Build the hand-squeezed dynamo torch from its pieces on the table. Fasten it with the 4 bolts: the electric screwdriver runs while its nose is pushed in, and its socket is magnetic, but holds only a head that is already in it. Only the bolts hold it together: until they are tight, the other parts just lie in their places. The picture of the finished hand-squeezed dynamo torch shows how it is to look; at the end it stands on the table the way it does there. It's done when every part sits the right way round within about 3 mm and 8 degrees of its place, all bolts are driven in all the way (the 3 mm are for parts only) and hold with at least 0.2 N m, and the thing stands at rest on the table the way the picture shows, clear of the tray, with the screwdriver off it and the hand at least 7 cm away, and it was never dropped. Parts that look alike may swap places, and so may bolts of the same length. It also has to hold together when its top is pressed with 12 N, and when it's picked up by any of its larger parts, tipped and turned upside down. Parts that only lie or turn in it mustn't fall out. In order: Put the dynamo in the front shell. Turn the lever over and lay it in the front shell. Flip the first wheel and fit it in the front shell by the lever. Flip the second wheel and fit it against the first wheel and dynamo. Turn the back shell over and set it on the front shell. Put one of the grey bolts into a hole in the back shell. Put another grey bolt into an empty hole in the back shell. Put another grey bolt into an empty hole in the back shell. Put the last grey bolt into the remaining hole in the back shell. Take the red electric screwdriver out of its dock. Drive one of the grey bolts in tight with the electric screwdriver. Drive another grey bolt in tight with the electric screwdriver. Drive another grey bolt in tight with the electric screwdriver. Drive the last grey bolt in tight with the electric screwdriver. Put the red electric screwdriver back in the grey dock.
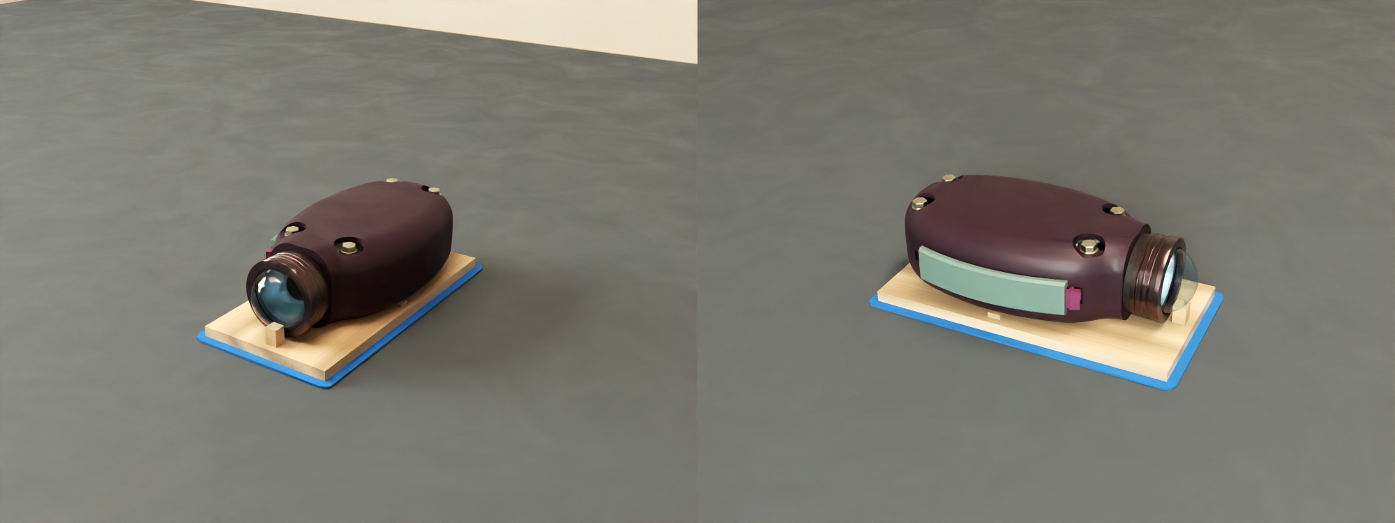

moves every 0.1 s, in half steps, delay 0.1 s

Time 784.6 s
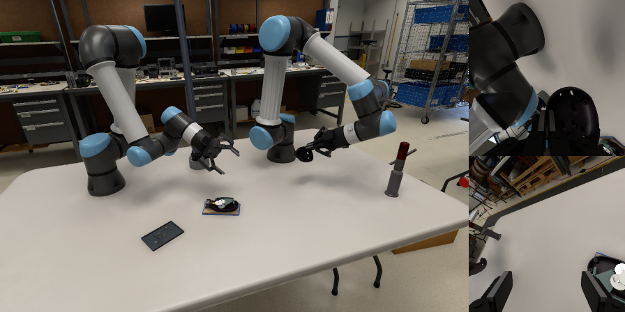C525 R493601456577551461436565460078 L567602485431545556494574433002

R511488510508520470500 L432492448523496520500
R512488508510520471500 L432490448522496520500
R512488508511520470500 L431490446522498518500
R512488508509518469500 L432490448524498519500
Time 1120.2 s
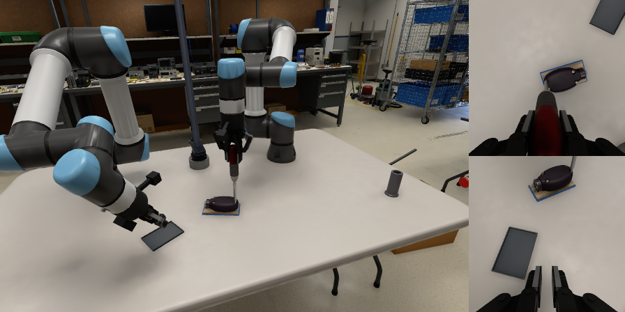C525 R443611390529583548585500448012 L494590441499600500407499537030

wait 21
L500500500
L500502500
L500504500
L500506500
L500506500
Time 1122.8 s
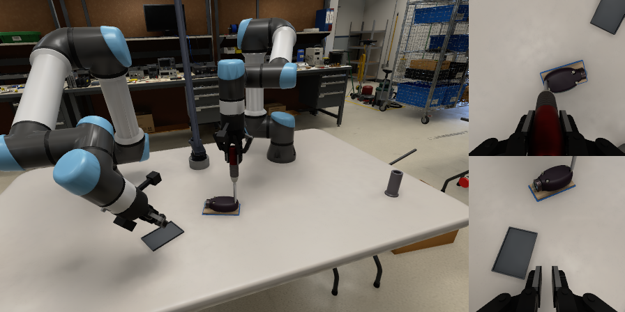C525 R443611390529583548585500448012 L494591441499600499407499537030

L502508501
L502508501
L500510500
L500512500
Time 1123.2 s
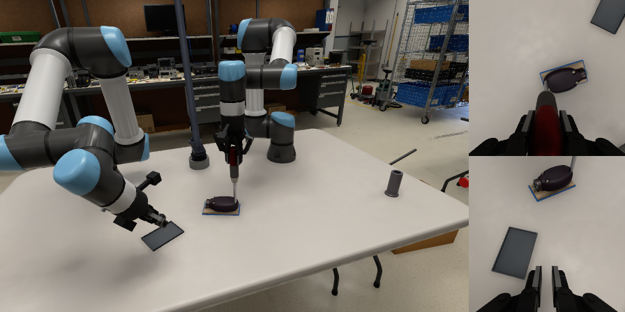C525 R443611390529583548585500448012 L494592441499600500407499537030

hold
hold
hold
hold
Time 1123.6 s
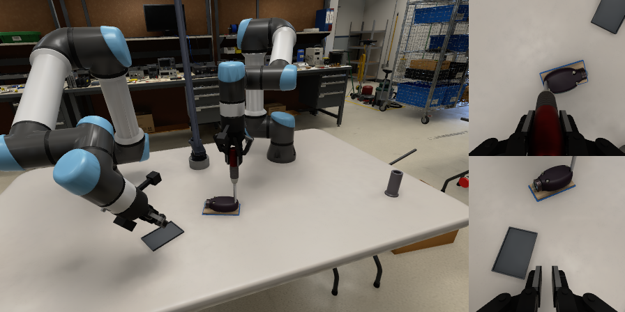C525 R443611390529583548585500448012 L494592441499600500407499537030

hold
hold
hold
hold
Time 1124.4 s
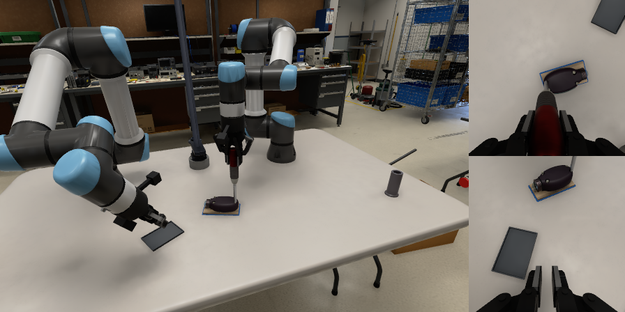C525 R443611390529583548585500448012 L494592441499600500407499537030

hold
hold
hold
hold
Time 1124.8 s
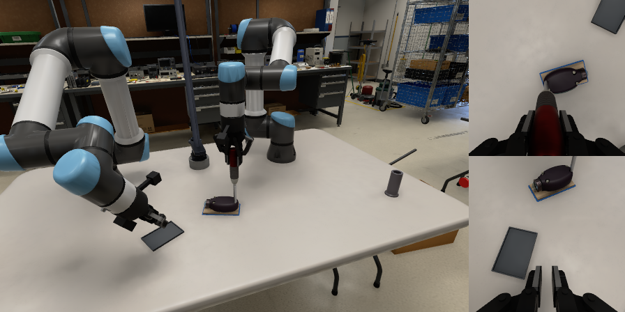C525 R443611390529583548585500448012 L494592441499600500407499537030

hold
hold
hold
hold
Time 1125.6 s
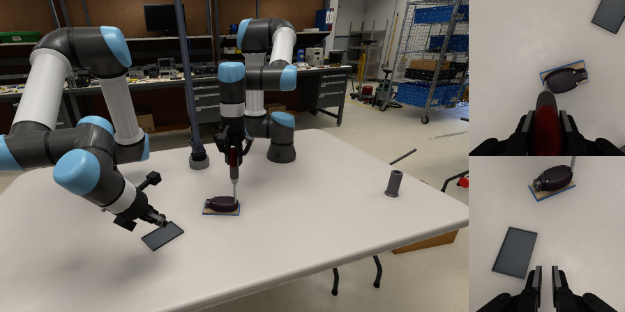C525 R443611390529583548585500448012 L494592441499600500407499537030

hold
hold
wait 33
L500506500
hold
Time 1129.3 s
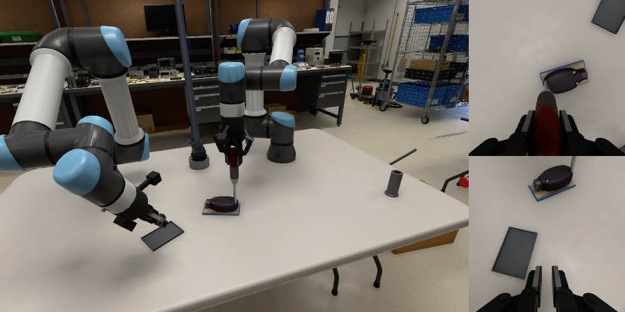C525 R443611390529583548585500448012 L494592441499600500407499537030

hold
hold
L500506500
hold
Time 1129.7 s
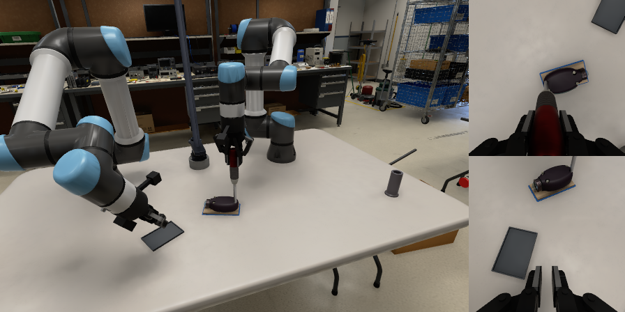C525 R443611390529583548585500448012 L494593441499600500407499537030

hold
L500506500
hold
hold
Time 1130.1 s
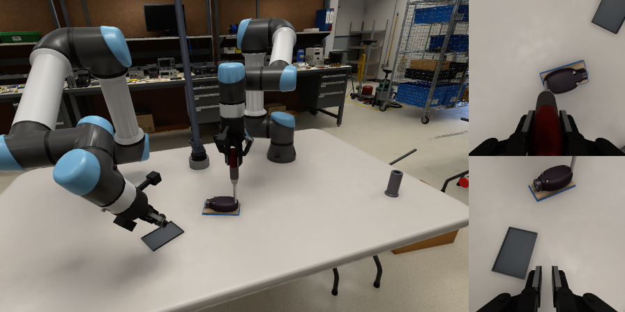C525 R443611390529583548585500448012 L494593441499600500407499537030

L502506501
hold
L500508500
hold
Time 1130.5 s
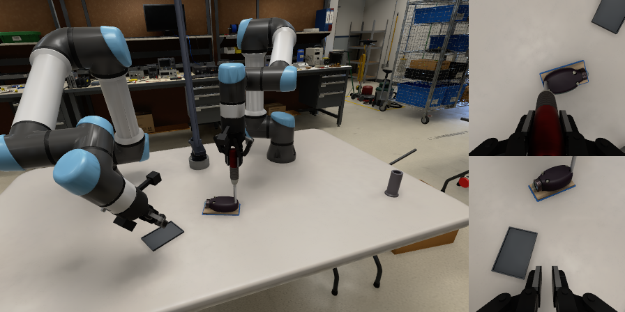C525 R443611390529583548585500448012 L494593441499600500407499537030

hold
hold
hold
hold
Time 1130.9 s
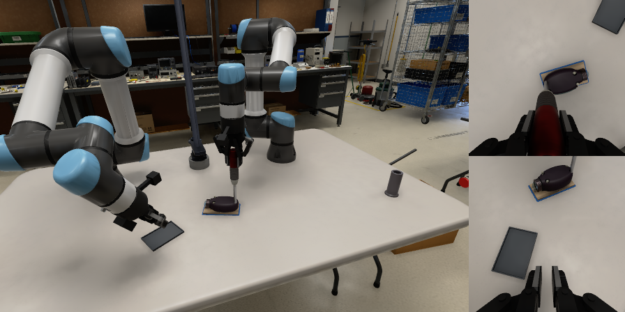C525 R443611390529583548585500448012 L494593441499600500407499537030

L502508501
hold
L500508500
hold
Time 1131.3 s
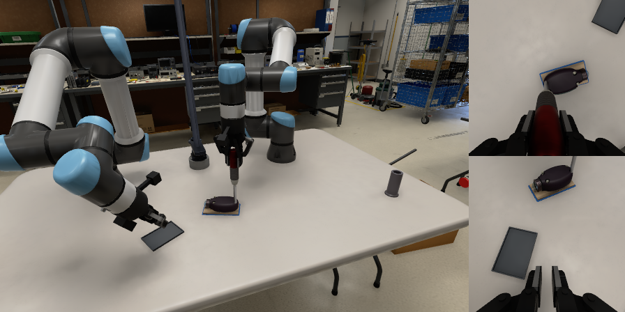C525 R443611390529583548585500448012 L494593441499600500407499537030

hold
L501508503
hold
L500510500
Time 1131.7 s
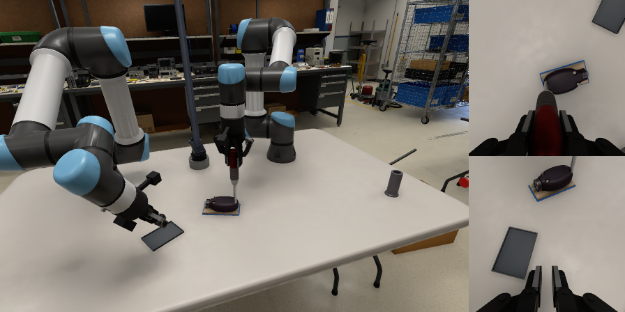C525 R443611390529583548585500448012 L494593441499600499407499537030

L500510500
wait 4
L502512501
hold
hold
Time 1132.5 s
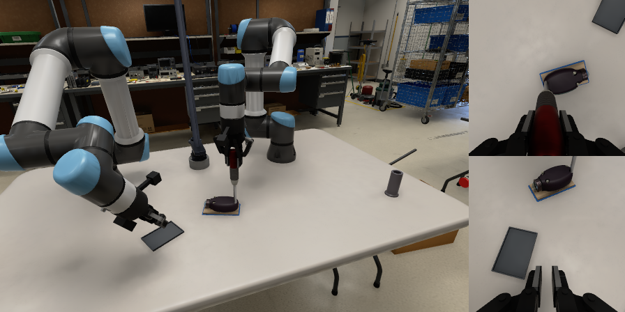C525 R443611390529583548585500448012 L494593441499600500407499537030

L499512502
hold
hold
hold
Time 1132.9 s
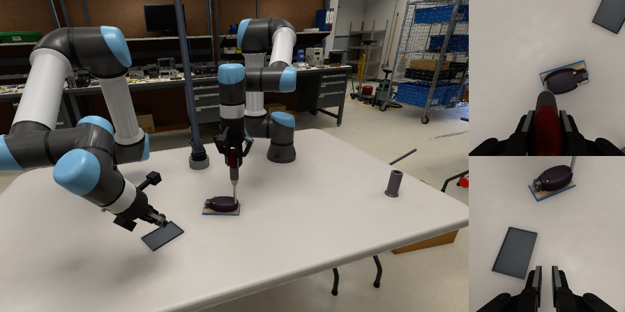C525 R443611390529583548585500448012 L494593441499600499407499537030

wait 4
L502506501
L502502501
L500498500501498498500
L500498500501496498500
L502500501500496500500
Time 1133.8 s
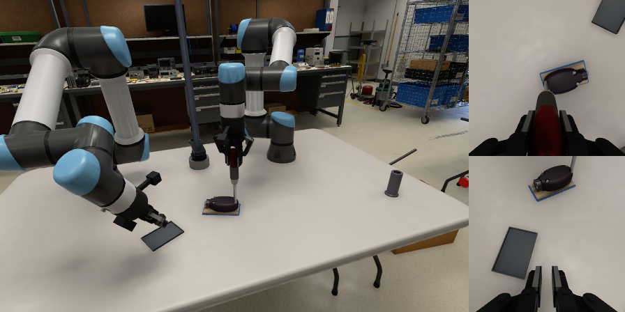C525 R443611390529583548585500448012 L494593441499600500407499537030

L501500503500496500500
L500498500501496498500
L500496500501496498500
hold
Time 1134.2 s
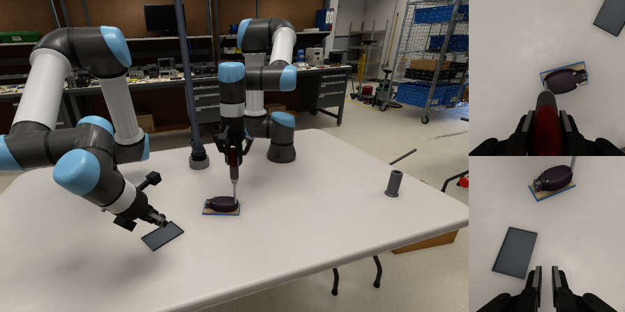C525 R443611390529583548585500448012 L494592441499600499406499534030

L500494500
L500492500
L500490500
hold
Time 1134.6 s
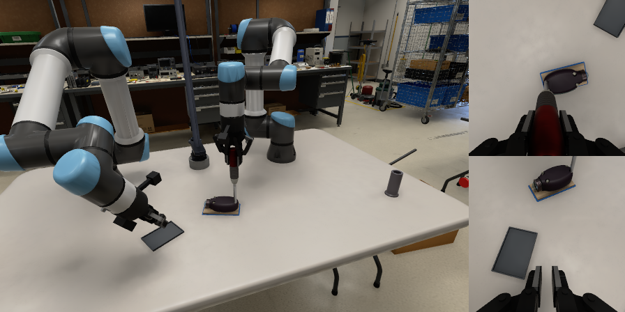C525 R443611390529583548585500448012 L494592441499600500406499533030

hold
hold
hold
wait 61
L500494500
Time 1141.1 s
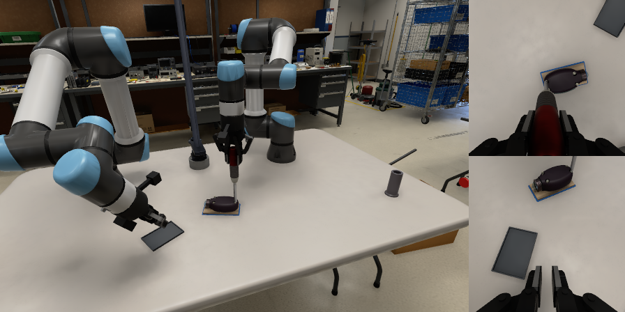C525 R443611390529583548585500448012 L494591441499600500406500533030

L499488502
L494482504
L483480507
L467486513500502500500
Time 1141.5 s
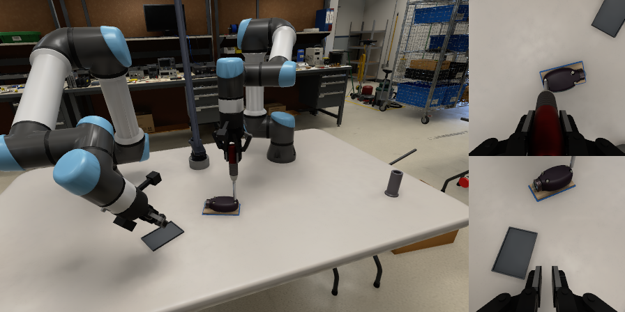C525 R443611390529583548585500448012 L493589441499600500406500533030

L453492519500504500500
L446496524502504501500
L443496525502504501500
L449500522499504502500
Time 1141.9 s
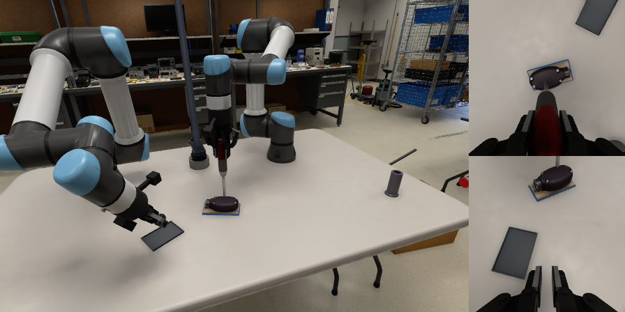C525 R443611390529583548585500448012 L481587447500600500407500536030

L460504518499504502500
L474506512
L487504505
hold
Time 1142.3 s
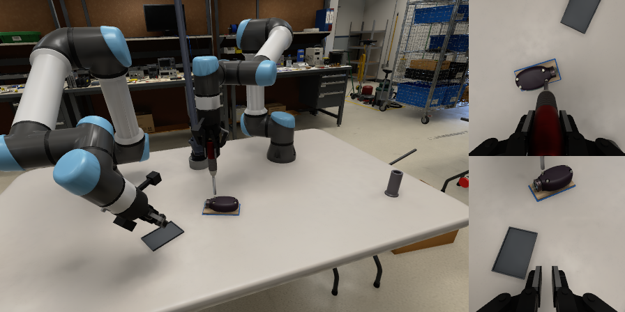C525 R443611390529583548585500448012 L475588449499600500407499537030

hold
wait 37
L501500498
L504502497
L504504497
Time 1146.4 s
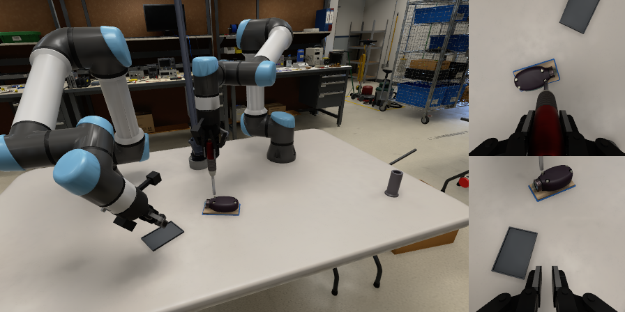C525 R443611390529583548585500448012 L475589449499600500407499537030

hold
L500502500
L500502500
hold
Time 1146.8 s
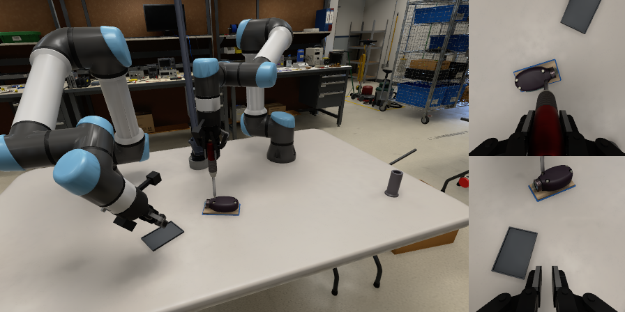C525 R443611390529583548585500448012 L476590449499600500407499537030

hold
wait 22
L498502499
L497506501
L499506502
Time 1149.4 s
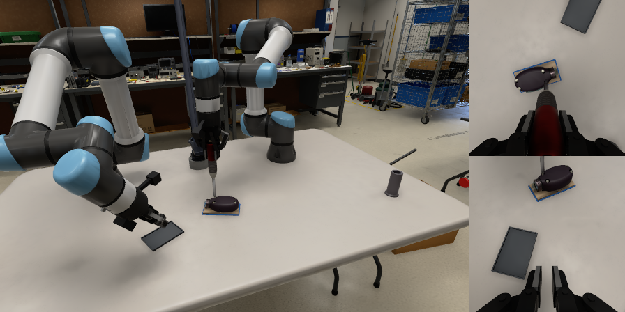C525 R443611390529583548585500448012 L475590449499600500407499537030

L500508500
L500510500
L500512500
L500514500
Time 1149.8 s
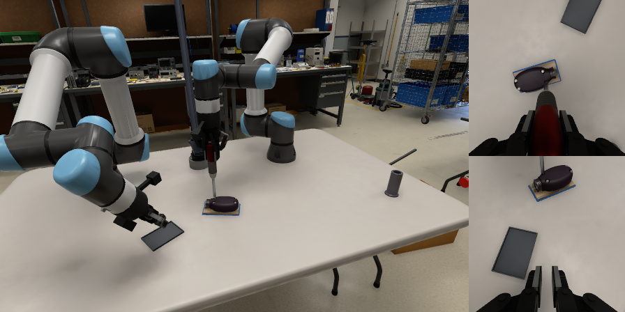C525 R443611390529583548585500448012 L475591449499600500407499537030

L500514500
hold
hold
hold
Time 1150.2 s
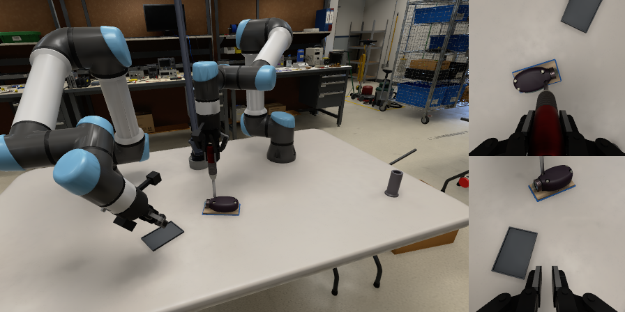C525 R443611390529583548585500448012 L475592449499600500407499537030

hold
hold
hold
hold
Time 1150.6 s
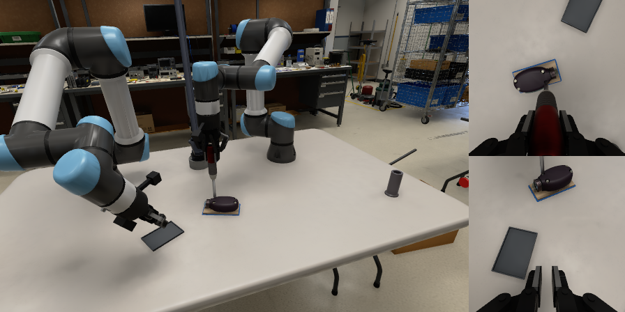C525 R443611390529583548585500448012 L475592449499600500407499537030

hold
hold
L500510500
hold
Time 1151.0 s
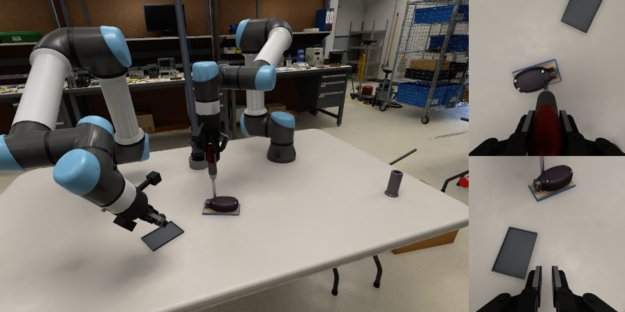C525 R443611390529583548585500448012 L475592449499600500407499537030

hold
hold
L500510500
hold
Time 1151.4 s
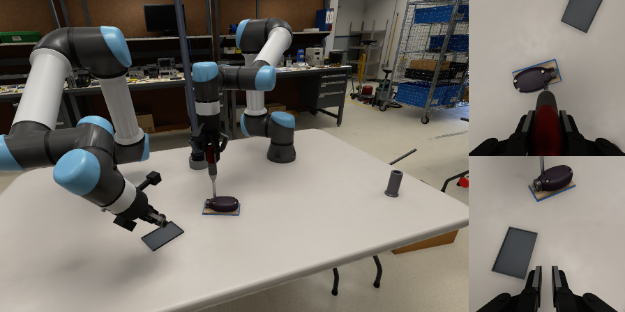C525 R443611390529583548585500448012 L475592449499600500407499537030

hold
hold
L500510500
hold
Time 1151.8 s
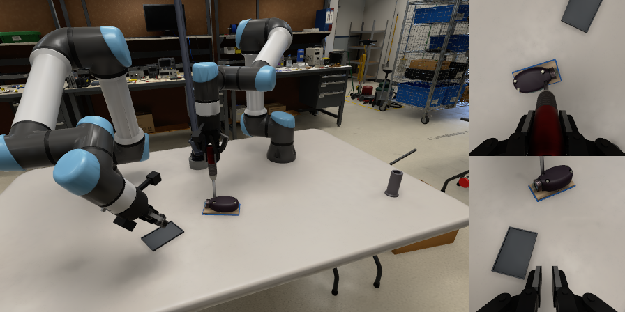C525 R443611390529583548585500448012 L475592449499600501407499537030

hold
L499510502
hold
hold
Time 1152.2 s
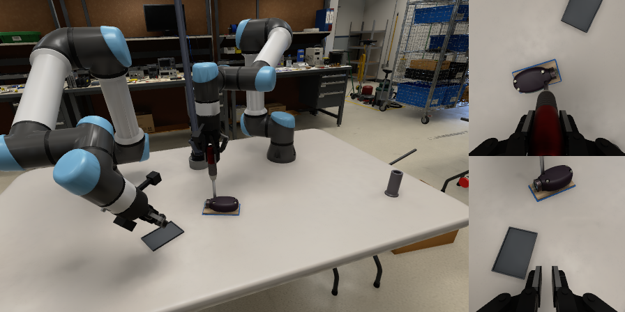C525 R443611390529583548585500448012 L475593449499600500407499537030

L500510500
hold
L500510500
hold
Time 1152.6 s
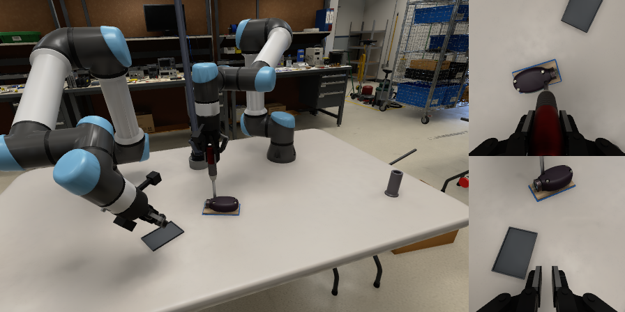C525 R443611390529583548585500448012 L475593449500600500407499537030

L500510500
hold
L502510501
hold
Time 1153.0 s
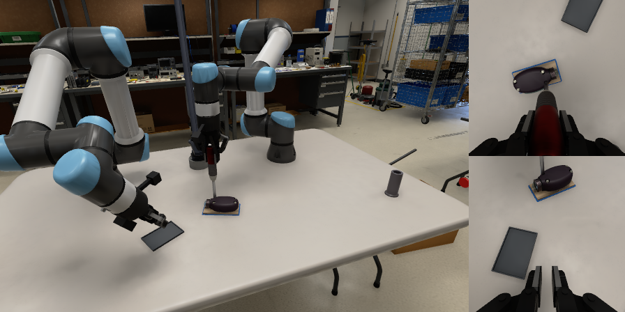C525 R443611390529583548585500448012 L475593449500600500407499537030

L500512500
hold
hold
hold
